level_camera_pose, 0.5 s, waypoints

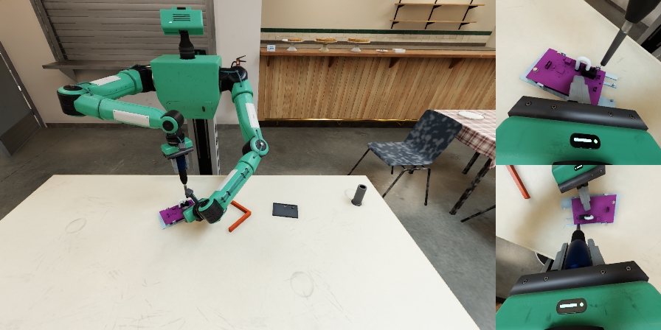R -271 549 776, 2 100 -3, -77 0 -64, 37. L -262 720 706, -65 53 55, 65 0 76, 0. Base. Camera 1510, 1 56 83, 100 -1 0
R432637444502600497423500436037 L435680426435553555565500576000 B500500500

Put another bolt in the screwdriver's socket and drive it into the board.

R432637444502600497423500436000 L435680427435553555565500576000
